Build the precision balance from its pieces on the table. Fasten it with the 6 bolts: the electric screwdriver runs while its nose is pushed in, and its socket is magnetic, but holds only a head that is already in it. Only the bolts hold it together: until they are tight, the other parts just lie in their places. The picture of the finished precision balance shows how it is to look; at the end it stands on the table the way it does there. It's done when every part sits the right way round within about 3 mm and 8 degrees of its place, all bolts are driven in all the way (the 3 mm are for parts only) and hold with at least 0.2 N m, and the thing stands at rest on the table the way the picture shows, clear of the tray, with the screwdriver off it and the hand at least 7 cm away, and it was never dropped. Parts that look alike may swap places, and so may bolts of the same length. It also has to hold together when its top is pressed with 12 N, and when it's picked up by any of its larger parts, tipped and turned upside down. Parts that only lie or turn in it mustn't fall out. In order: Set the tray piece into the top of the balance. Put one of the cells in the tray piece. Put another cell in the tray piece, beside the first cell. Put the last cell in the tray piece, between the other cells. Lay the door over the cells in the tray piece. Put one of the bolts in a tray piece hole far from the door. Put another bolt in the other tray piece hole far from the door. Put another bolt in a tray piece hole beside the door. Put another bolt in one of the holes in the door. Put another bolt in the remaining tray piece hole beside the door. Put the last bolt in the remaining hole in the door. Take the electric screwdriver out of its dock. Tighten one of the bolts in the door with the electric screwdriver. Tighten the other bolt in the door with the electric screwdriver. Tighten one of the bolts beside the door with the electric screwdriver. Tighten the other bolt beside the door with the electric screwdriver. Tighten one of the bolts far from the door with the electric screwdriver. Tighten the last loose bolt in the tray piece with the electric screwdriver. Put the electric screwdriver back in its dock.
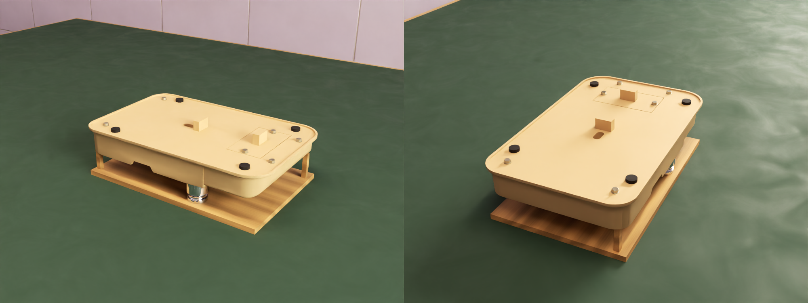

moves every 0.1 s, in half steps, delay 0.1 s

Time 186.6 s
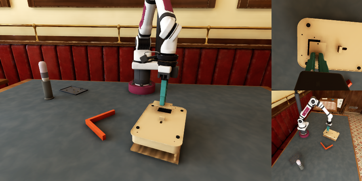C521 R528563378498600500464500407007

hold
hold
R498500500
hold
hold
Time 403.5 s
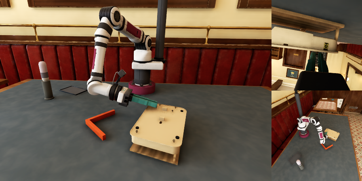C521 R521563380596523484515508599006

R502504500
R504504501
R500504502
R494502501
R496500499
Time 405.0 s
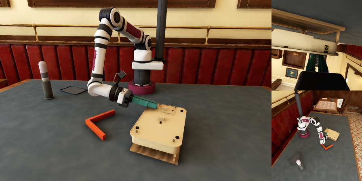C521 R522564380596523484515508599006

R497500504
hold
R496502499
R498502498
R500502498
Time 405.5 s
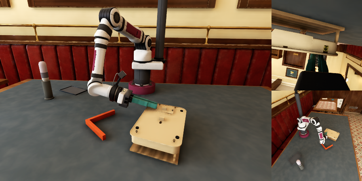C521 R521564380596523484515508599006

R502502500
R500502500
hold
hold
hold
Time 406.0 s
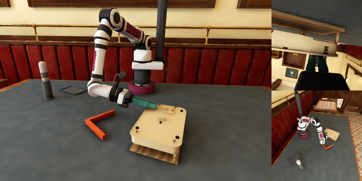C521 R521565380596523484515508599006

hold
hold
hold
hold
hold
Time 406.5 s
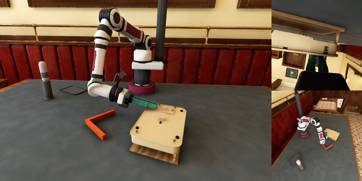C521 R521565380596523484515508599006

hold
hold
hold
hold
hold
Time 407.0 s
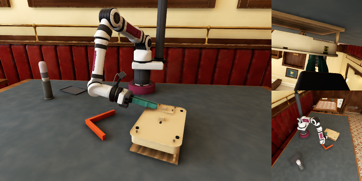C521 R521565380596523484515508599006

hold
hold
hold
hold
hold
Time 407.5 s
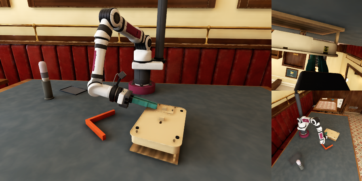C521 R521565380596523484515508599006

hold
hold
hold
hold
hold
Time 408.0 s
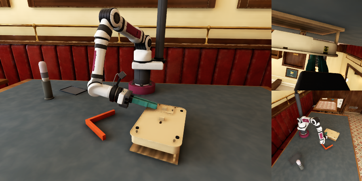C521 R521565380596523484515508599006

hold
hold
hold
hold
hold
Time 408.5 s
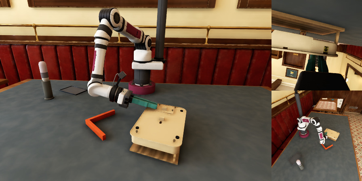C521 R521565380596523484515508599006

hold
hold
hold
hold
hold
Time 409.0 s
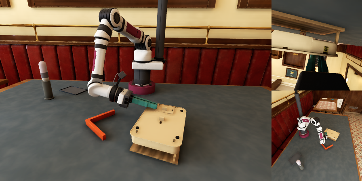C521 R521565380596523484515508599006

hold
hold
hold
hold
hold
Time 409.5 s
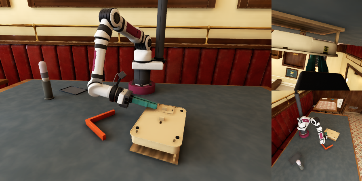C521 R521565380596523484515508599006

hold
hold
hold
hold
hold
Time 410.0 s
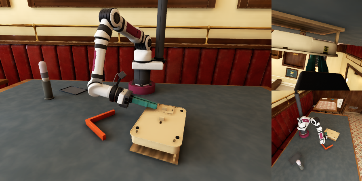C521 R521565380596523484515508599006

hold
hold
hold
hold
hold
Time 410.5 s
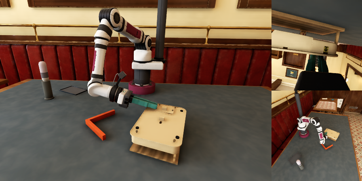C521 R521565380596523484515508599006

hold
hold
hold
hold
hold
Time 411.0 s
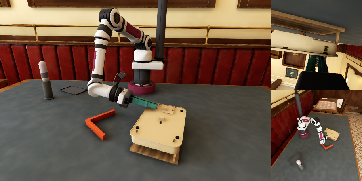C521 R521565380596523484515508599006

hold
hold
hold
hold
hold
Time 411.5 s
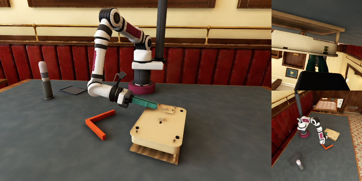C521 R521565380596523484515508599006

hold
hold
hold
hold
hold
hold
